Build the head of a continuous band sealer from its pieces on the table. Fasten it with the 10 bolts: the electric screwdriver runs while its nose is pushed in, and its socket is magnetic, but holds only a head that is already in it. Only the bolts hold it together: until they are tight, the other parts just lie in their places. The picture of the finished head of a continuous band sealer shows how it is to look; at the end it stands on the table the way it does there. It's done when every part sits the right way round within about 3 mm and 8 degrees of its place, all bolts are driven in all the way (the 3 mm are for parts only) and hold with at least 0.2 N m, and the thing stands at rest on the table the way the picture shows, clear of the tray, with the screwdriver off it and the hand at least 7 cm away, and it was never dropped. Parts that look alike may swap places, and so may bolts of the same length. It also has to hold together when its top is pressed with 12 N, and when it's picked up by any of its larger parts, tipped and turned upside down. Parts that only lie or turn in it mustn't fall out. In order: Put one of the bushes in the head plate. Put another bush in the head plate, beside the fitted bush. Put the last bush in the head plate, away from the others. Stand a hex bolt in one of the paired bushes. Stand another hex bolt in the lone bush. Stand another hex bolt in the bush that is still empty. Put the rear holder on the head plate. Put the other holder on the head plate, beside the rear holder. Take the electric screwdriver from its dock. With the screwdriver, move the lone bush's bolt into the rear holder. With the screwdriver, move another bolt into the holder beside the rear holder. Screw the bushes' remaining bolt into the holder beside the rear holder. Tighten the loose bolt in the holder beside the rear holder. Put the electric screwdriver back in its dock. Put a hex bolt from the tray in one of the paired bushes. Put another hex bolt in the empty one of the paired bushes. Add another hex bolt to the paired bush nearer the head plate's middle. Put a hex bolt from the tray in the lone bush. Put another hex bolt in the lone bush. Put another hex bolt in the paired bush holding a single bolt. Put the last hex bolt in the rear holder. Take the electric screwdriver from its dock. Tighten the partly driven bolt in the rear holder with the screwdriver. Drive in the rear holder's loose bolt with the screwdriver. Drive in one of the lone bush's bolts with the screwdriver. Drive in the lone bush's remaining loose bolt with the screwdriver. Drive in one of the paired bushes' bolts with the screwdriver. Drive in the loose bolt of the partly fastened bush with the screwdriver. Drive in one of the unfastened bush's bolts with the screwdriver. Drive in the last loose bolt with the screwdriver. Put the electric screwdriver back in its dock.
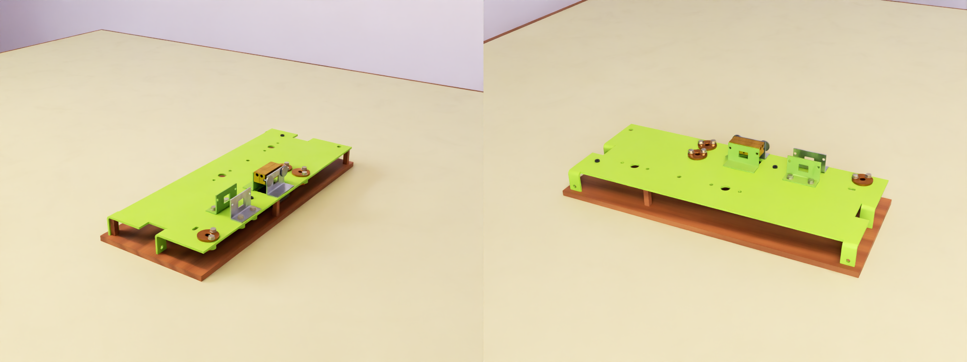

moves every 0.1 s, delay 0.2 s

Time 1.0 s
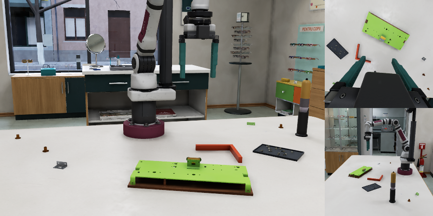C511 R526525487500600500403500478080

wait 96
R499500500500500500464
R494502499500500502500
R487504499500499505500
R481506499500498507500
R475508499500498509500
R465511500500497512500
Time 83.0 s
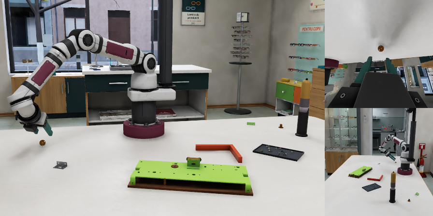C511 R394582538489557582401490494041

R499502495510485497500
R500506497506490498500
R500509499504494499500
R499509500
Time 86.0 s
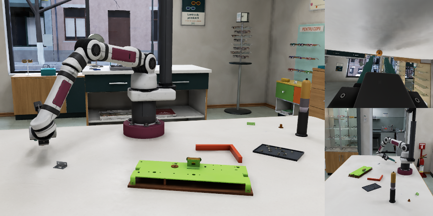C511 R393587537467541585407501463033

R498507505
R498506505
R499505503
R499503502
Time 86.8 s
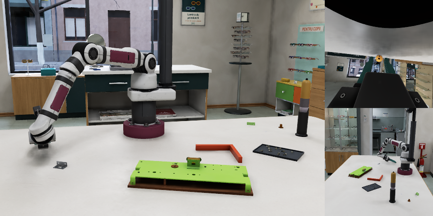C511 R392591540468542585407502464033

R499501501500500500467
hold
hold
hold
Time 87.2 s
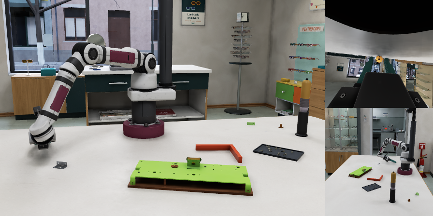C511 R392592540468542585407502464033

hold
hold
hold
hold
hold
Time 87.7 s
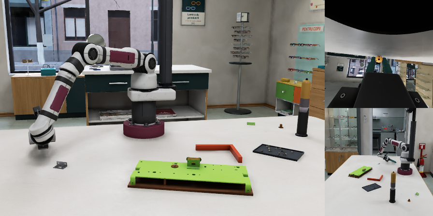C511 R392592540468542585407502464021

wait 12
R500499500
R500497500
R500496499
R500494499
R502491497500499499500
R503488496500499498500
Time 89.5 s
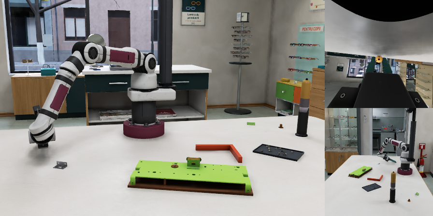C511 R392590540468542585407502464021

R510486488500496495500
R518487479500492491500
R527489471500488486500
R532490465500486484500
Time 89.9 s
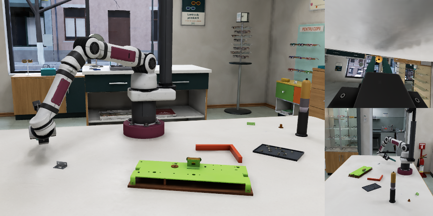C511 R395585536466544583409507460021

R537492463500485483500
R539494463499484482500
R541495463499484482500
R542494464500483483500
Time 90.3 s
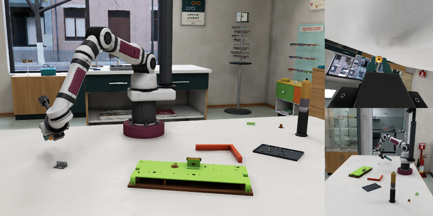C511 R409581522460552576423526442021

R543494466500483484500
R543495468499483484500
R544496469499482484500
R545498470500482484500
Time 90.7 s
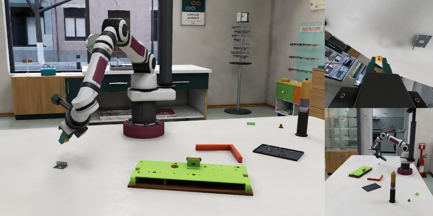C511 R424579509456561566444539427021

R547499472500482484500
R547499474499482484500
R548500476499481484500
R549501477500481485500
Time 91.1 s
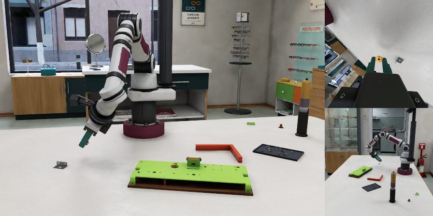C511 R445578495455572553479549415021

R550500479500481485500
R551500481500481485500
R552500483500481485500
R554499485500480486500
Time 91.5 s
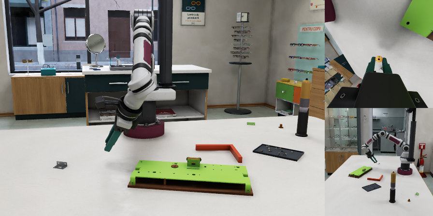C511 R465578487458581541513550414021

R555499486500480486500
R555500488500480486500
R553501490500481486500
R550502492500481486500
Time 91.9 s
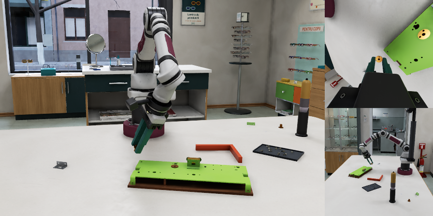C511 R485577481462587531542546422021

R542504494500484489500
R532506496500488492500
R521509497500493495500
R511512498500497497500
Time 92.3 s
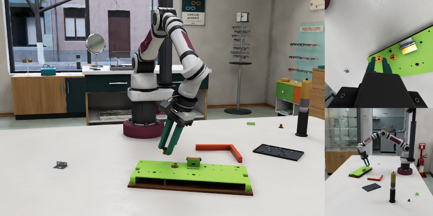C511 R506578478471593522570536438021

R505511499500499498500
R502508499
R501505499500499499500
R500502500
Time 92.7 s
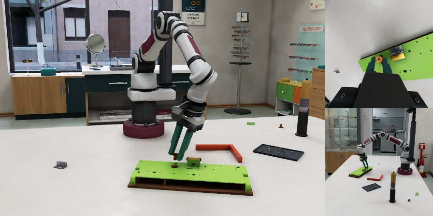C511 R511582477474594521574533442021

hold
hold
hold
hold
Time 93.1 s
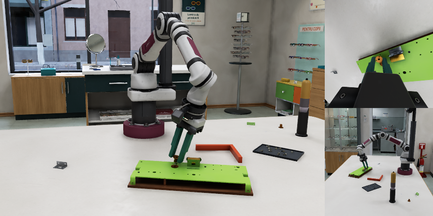C511 R511583477474594521575533442021

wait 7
R500500500499500500500
R500501500498500501500
R500502500
R500503500
R500503500500499500500
R500502499
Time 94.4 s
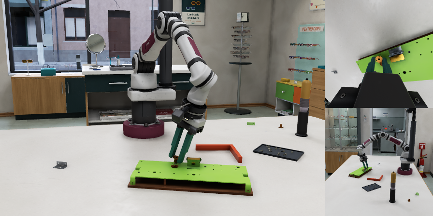C511 R511584477474595519574533441021

R500502499
R500502499
hold
R500501499499500499500
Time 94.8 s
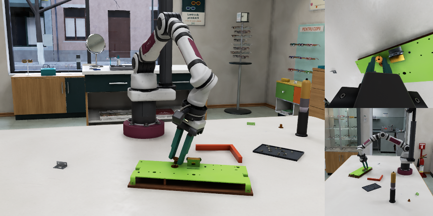C511 R511585477473595519575533442021

R500501499498500497500
R500501499496500495500
R500500499494500494500
R500500500493500493500
